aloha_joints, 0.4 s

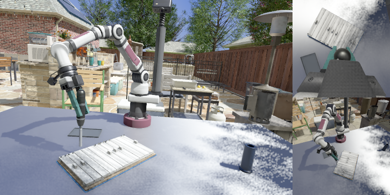R joints 37 39 79 1 86 -144, 414 -185 180, 14 41 -90, 95 -31 1, 31. Camera 1064 57 396, -98 -1 -21, -3 100 7
[0.644, 0.684, 1.373, 0.017, 1.499, -2.519, 0.39]

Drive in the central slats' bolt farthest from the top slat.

[0.630, 0.509, 1.680, 0.092, 1.355, -2.516, 0.00]
